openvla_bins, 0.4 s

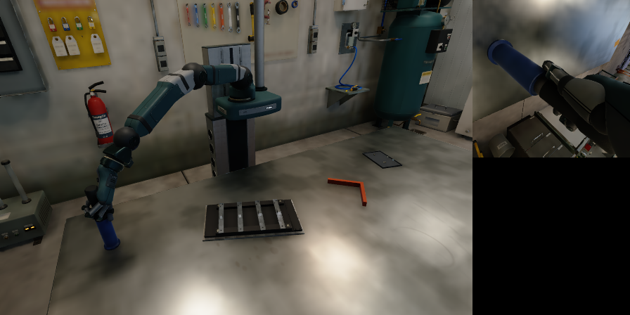R -447 148 734, -83 55 3, 47 73 -51, 0, tips 70 95 77, 22 66 96, 5 51 84. Base. Camera 600, -5 -88 -47

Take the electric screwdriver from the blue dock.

128 128 128 128 128 128 0 128 128 128 128 125 126 128 126 126 128 128 128
